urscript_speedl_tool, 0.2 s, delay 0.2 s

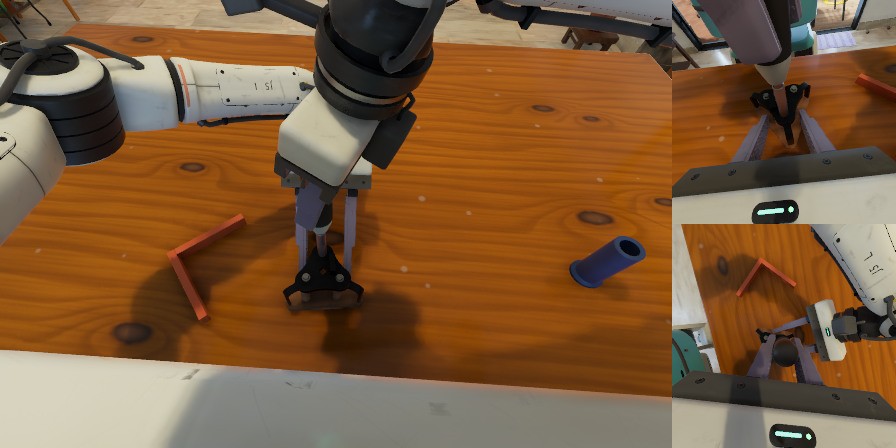R -23 279 209, -23 96 12, 45 0 89, 33. L -17 427 204, -2 65 -76, -100 0 3, 56. Base. Head 4 57. Camera 452, 0 84 55, 100 0 0

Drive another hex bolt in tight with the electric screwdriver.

speedl(in_tool([0.001, -0.001, 0.005, 0.00, 0.00, 0.00]), a=5) # right
rq_move(255) # right
speedl(in_tool([0.000, 0.000, 0.000, 0.00, 0.00, 0.00]), a=5) # left
rq_move(143) # left
set_base([0.000, 0.000, 0.00])
set_head([0.00, 0.00])
